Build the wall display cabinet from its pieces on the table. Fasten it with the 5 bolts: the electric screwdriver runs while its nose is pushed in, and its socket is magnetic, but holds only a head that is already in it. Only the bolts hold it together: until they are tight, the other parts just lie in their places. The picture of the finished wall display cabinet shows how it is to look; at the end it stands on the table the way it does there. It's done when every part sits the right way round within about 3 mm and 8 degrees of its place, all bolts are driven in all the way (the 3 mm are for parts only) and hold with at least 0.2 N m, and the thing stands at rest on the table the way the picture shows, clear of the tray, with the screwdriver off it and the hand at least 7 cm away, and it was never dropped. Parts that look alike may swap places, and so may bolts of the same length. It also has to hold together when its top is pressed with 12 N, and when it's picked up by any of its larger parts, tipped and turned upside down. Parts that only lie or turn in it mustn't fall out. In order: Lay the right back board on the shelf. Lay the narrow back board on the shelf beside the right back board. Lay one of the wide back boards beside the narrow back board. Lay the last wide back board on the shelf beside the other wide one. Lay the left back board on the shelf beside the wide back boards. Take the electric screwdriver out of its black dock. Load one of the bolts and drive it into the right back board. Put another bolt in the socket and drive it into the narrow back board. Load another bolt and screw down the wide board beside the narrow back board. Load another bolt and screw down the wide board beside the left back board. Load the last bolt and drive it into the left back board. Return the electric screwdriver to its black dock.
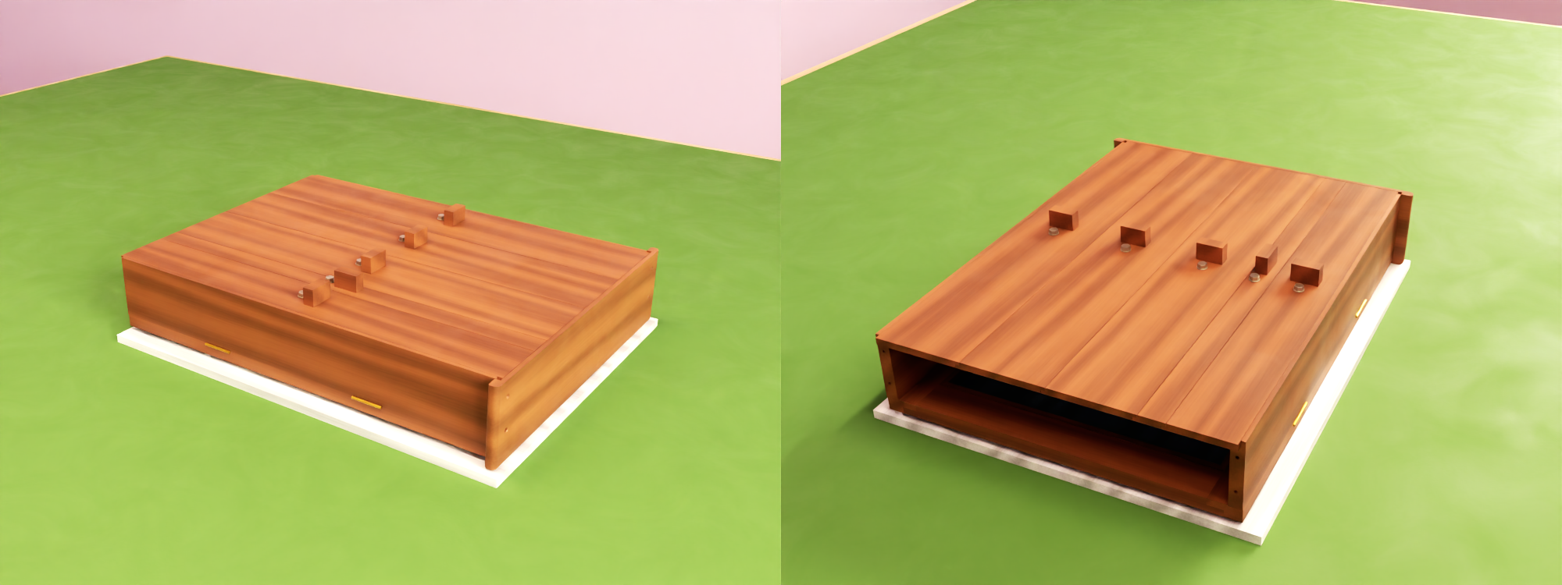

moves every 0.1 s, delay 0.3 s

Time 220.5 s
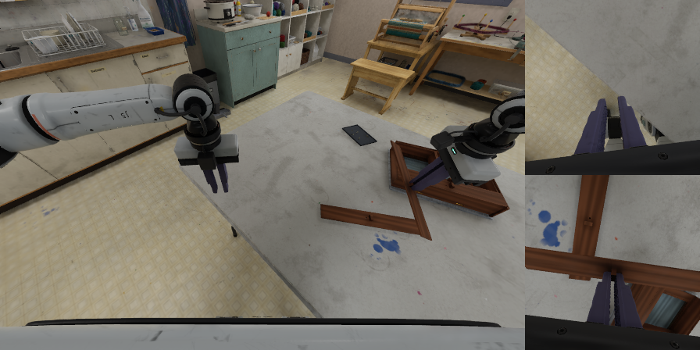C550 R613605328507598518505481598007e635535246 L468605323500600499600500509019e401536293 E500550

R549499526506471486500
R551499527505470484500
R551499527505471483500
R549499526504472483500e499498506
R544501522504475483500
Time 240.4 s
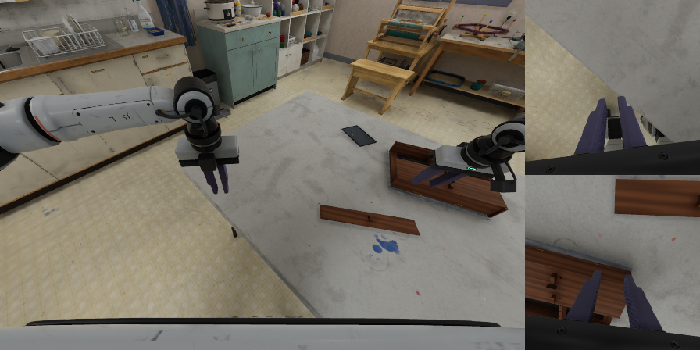C550 R628615337512596526404504528037e635538246 L468606323500600499600500509019e401537294 E500550

R458506479490497504500
R463507481492497503500
R468508484493497503500e495499513
R477506488494498503500 Le500503500
R486504492496499502500
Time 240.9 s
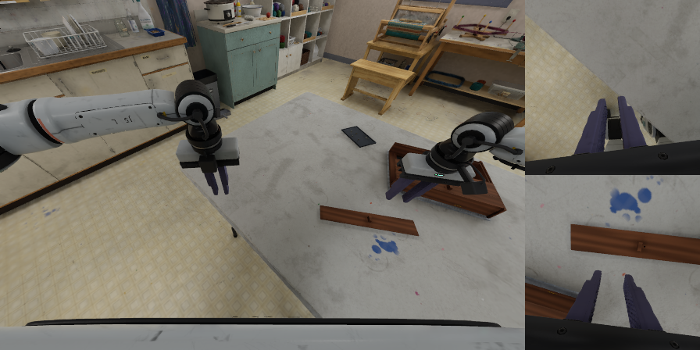C550 R602618325504600507402502521037e633539252 L468607323500600499600500509019e401538294 E500550

R493502495
hold
hold
hold
hold
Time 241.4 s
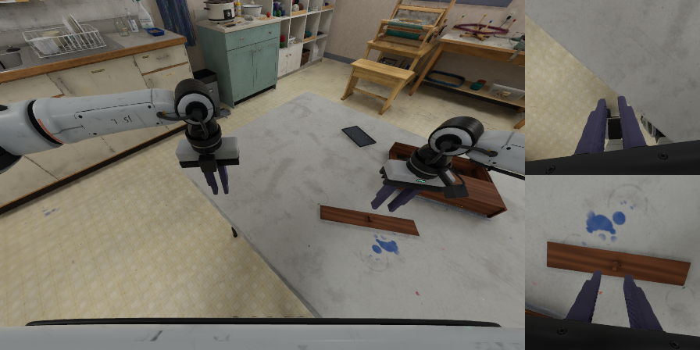C550 R591621319500600499402500518037e631540257 L468607323500600499600500509019e401538293 E500550

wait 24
R500500500500500500492
R500504500e500497501
R499509499500500500487
R499516498
R498525497
R498528498
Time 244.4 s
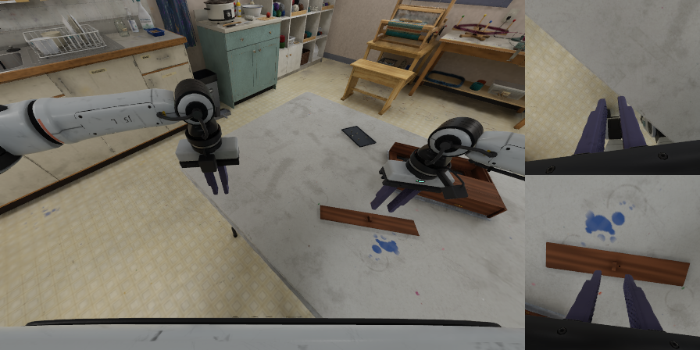C550 R591622319500600499402500518037e631540257 L468607323500600499600500509019e401538294 E500550

R499526499
R500520500
R500515500
R500511500
R500507500
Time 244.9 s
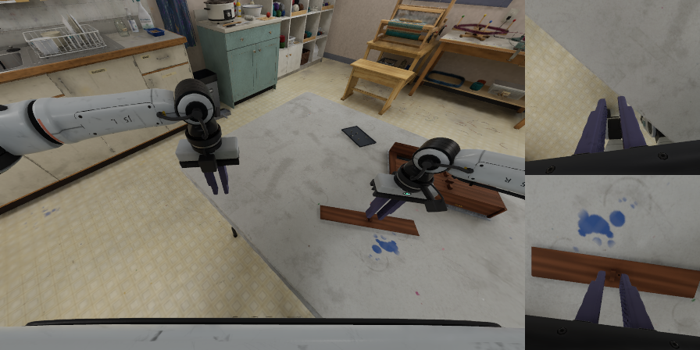C550 R591634318500600498402500518024e630543259 L468607323500600499600500509019e401538293 E500550

R500504500
hold
hold
R500500500500500500476
hold
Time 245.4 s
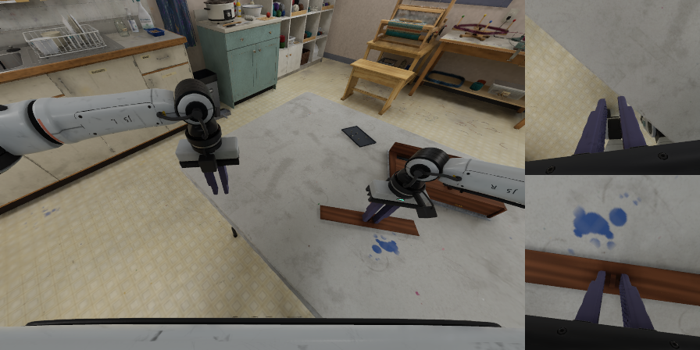C550 R590639318500600499402500518024e629545260 L468607323500600499600500509019e401538294 E500550

hold
hold
hold
hold
hold
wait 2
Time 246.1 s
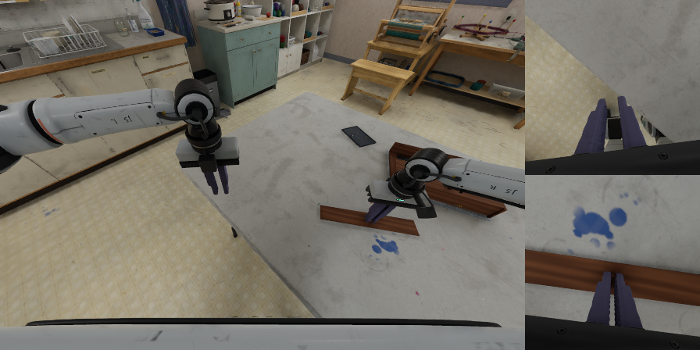C550 R590640318500600499402500518007e629545260 L468607323500600499600500509019e401538294 E500550

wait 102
R500498500
R500495500
R499489500
R499482500
R497473498
R494465497
R492460496
R492460496
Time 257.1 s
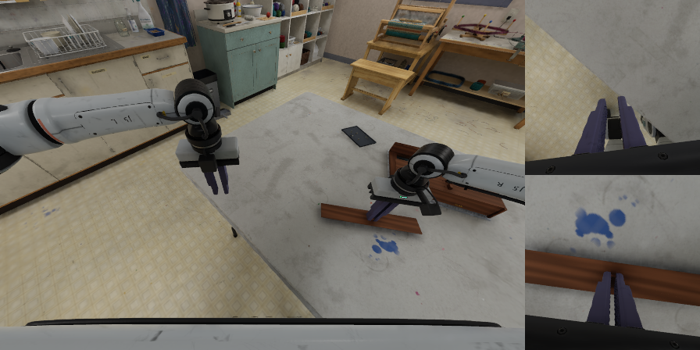C550 R590635318500600499402500518007e630543259 L468607323500600499600500509019e401538293 E500550

R493463496
R494467496e501489498
R495476496
R497485497
R498493498
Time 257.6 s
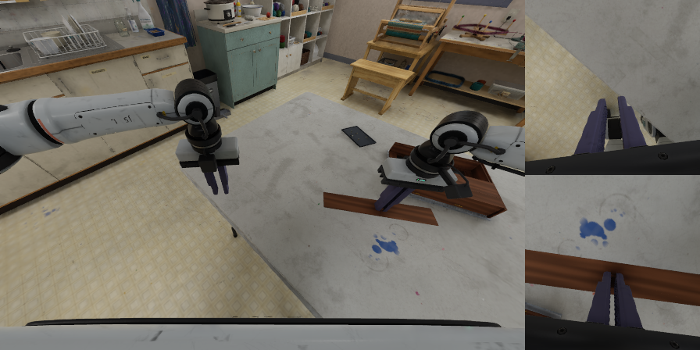C550 R587614316500600499402500518007e631538256 L468607323500600499600500509019e401538294 E500550

hold
hold
hold
hold
hold
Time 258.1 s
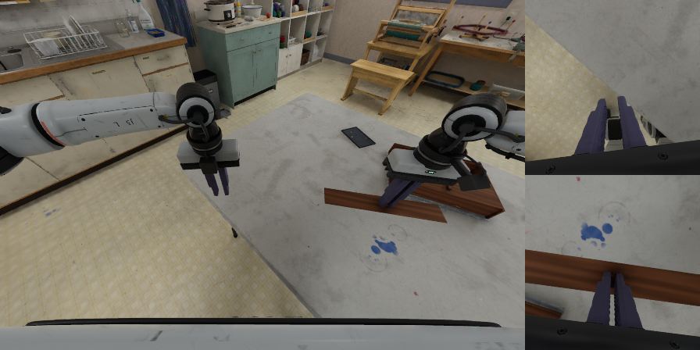C550 R585608314500600499402500518007e632537256 L468608323500600499600500509019e401539294 E500550

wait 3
R499500501 L499500500 B496500504
R496500503500499500500 L496500499500499500500 B490500512
R491499506500497500500 L490500496500498500500 B482500522
R487499509501496500500 L486499495500496500500 B474499531
R485499511501496500500 L485500495500496500500 B466499540
R485499510501496500500 L485499494500496500500 B460498548
R485499509500496500500 L484499494500496500500 B454498555
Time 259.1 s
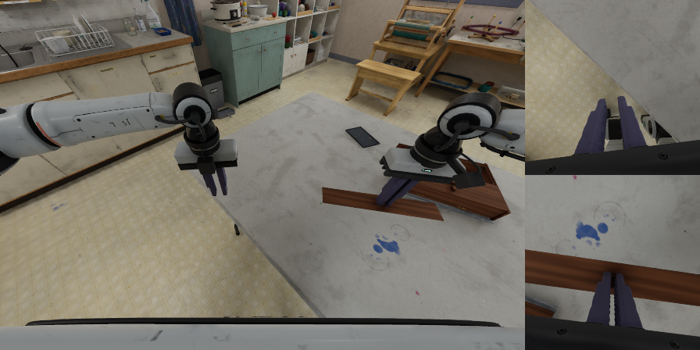C550 R583608316500600498401500516007e630537258 L466608323500600499599500510019e399539292 E500550

R486500509500497500500 L486500495500497500500 B449497561
R487500508501497500500 L487500495500497500500 B444497567
R488499507501497500500 L488499495500497500500 B440496572
R489499506500497500500 L490499496500498500500 B436495576
R492500505 L492500496500498500500 B434495579
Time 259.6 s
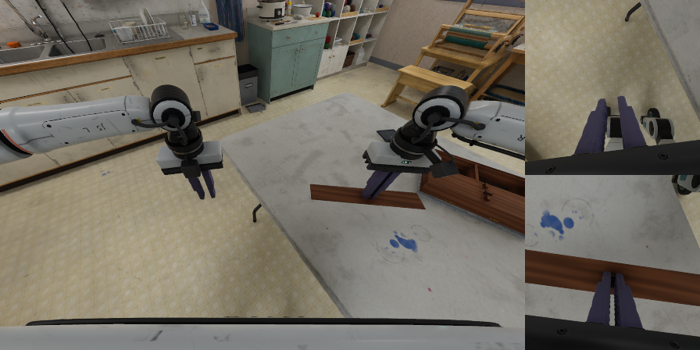C550 R575608322500600498400500509007e626538267 L458608320500600499598500518019e392539287 E500550

R494500503501499500500 L494500497 B433495580
R496500502501499500500 L496500498500499501500 B433495580
R498500501 L498500499500499501500 B434495580
L500499500 B436495578
R502500499 L502499501 B438495575
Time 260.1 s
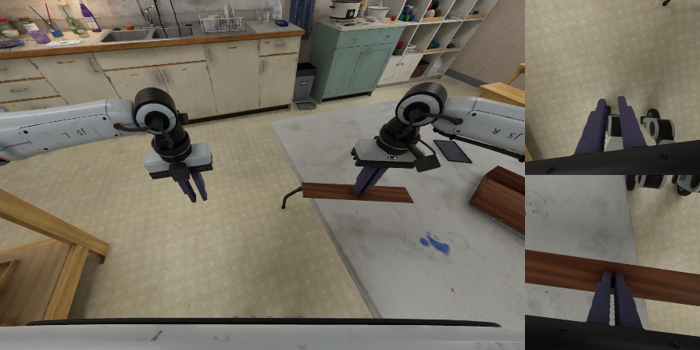C550 R570608325500600499400501505007e623538272 L453608318501600499598499522019e387539284 E500550

R504500498500501501500 L505500502500501500500 B441496571
R507500497 L507500502500502500500 B445497567
R508500496500502500500 L508500503500502500500 B450497561
R510500494500503500500 L509500504500502500500 B455498553
R513500493500503500500 L512500505500503500500 B462499545
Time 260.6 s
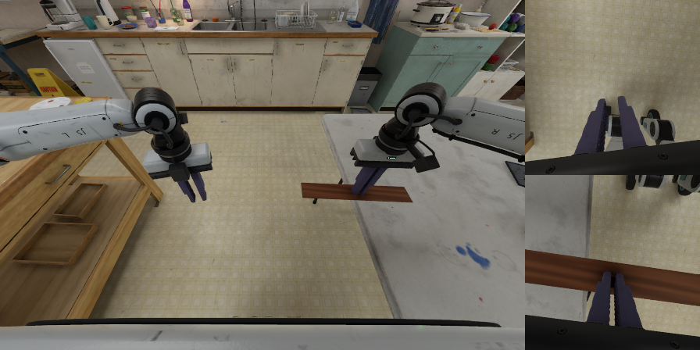C550 R570608325500600499400500505007e623538272 L453608318500600499598500522019e388539284 E500550

R514500492500503500500 L514500505500504501500 B469499538
R514501492499503500500 L514501506500504501500 B476499529
R515501491499504501500 L515501506500503500500 B483500520
R516500489500504501500 L516500505500504500500 B491500511
R515500489500504500500 L516500506500504500500 B496500503
